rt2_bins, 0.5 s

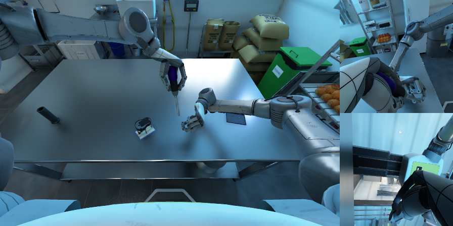R 442 -61 128, -39 86 -32, -89 -25 39, 0, tips 19 45 122, 20 56 123, 7 48 68, -11 47 60. L 515 -15 319, -36 -7 -93, -31 95 5, 20, tips 16 -34 132, 27 -71 134, 7 -70 133, -12 -46 60. Base. Head 0 52. Camera 132 0 650, 61 0 -79, 0 -100 0

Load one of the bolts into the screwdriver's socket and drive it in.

0 126 132 129 131 132 127 255 129 128 128 128 128 128 128 128 128 128 128 128 128 128 128 128 128 128 240 128 128 128 128 128 128 128 128 128 128 128 128 128 128 128 128 128
